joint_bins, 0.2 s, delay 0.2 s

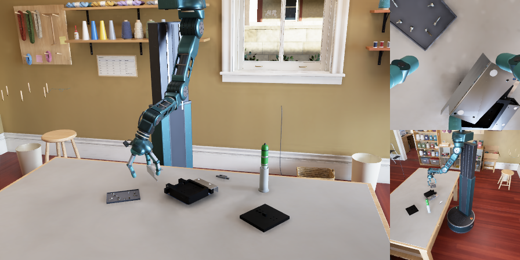R joints 67 27 56 -23 -59 -134, 243 -448 885, 3 13 -99, 26 96 13, 107, tips 0 -58 153, 56 32 153, -54 31 152. Torso joints 840. Base. Camera 1496 -1306 1548, -70 65 -30, 68 73 -3

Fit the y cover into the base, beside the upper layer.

128 128 129 128 128 127 180 128 128 128 128 128 128 128 128 128 128 133 128 128
